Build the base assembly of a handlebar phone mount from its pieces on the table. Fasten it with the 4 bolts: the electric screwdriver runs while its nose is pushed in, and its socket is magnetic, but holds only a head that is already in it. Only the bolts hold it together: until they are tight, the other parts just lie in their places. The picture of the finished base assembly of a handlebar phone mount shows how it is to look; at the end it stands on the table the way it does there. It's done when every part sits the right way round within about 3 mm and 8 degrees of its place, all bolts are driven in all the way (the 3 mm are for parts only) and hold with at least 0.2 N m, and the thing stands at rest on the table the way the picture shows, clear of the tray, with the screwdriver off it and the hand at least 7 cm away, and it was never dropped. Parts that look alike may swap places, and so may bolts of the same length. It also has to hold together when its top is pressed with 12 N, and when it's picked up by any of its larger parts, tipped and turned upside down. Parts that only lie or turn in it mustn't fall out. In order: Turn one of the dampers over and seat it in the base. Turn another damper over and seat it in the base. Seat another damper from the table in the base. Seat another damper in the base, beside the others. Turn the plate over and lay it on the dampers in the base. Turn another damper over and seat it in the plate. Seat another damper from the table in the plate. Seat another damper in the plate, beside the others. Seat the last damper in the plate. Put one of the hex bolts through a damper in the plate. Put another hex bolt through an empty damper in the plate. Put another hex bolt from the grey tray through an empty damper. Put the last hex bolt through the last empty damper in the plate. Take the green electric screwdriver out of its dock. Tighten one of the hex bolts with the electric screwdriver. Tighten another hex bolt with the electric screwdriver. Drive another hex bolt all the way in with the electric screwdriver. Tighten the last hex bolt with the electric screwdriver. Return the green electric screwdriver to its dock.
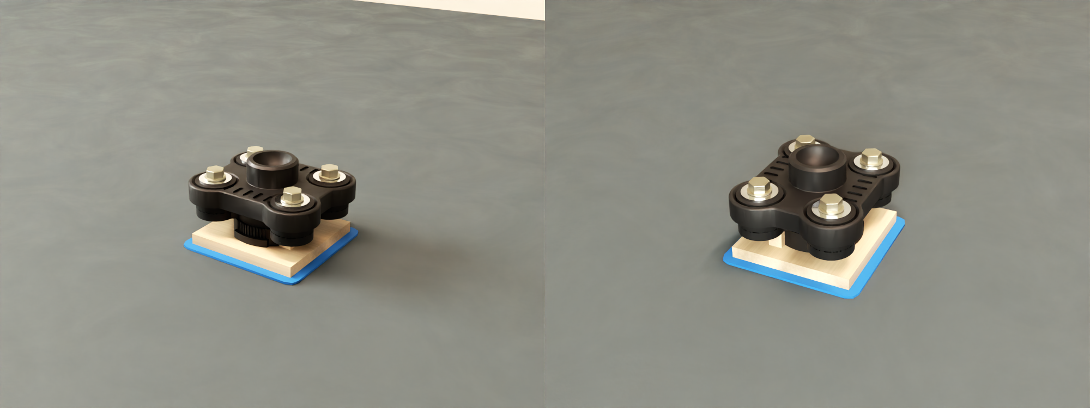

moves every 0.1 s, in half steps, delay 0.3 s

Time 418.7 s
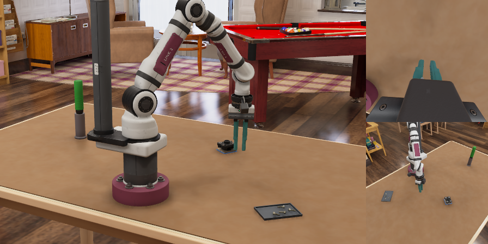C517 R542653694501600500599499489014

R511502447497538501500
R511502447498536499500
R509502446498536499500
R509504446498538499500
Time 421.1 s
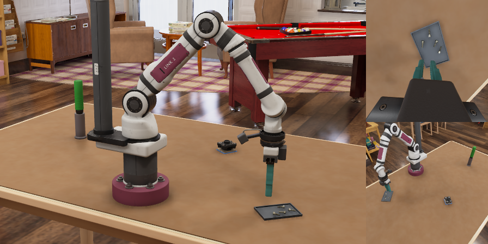C517 R560662626498600499479499402014

R502522486
R500514494500502500500
R501504498
hold
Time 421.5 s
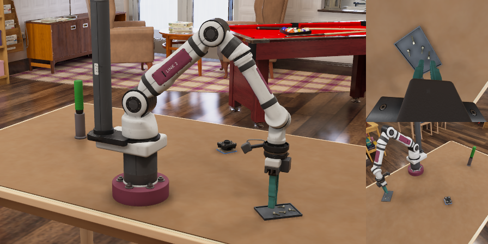C517 R562668619498600499464499407014

hold
hold
hold
hold
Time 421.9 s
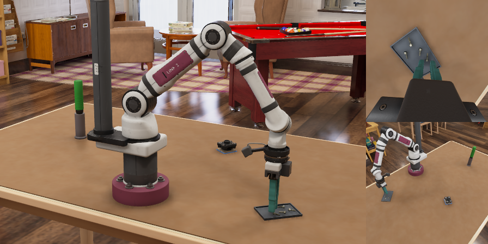C517 R562669618498600499463499407014

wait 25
R500504500
R499510502
R499514502
R500514500
R500510500
hold
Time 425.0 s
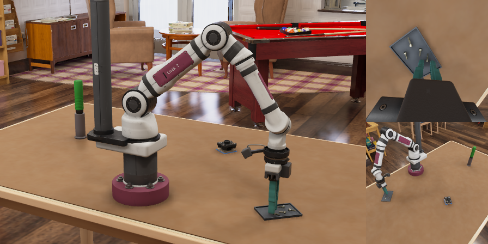C517 R562671618498600499463499407014

R500502500
hold
hold
hold
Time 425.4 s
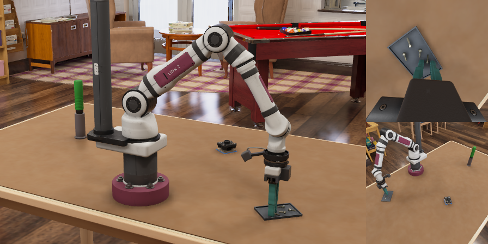C517 R562673618498600499463499407014

hold
hold
R500500500500500500486
hold
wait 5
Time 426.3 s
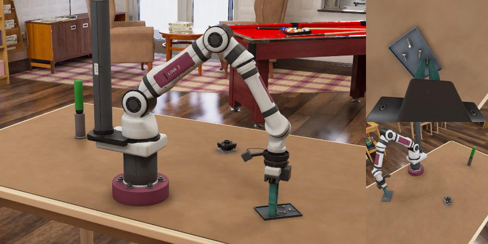C517 R562673618498600499463499407008

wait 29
R500498500
R500486500
R499470504
R496454518503502505500
R495444536507504511500
R493444559512504514500
R491452579515506520500
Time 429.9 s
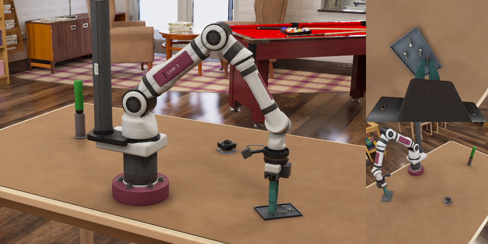C517 R562670619498600499463499407008

R491462592518508523500
R490470596520508523500
R489476597522510524500
R489478597521510526500
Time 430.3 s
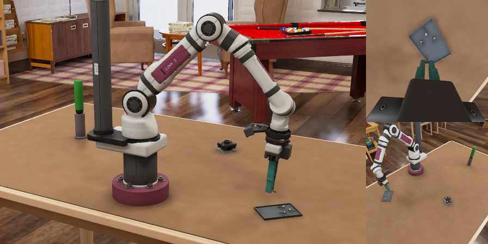C517 R561658630489599506460501408008

R489482599521508526500
R487484603522510524500
R487486605522510524500
R486486607522510524500
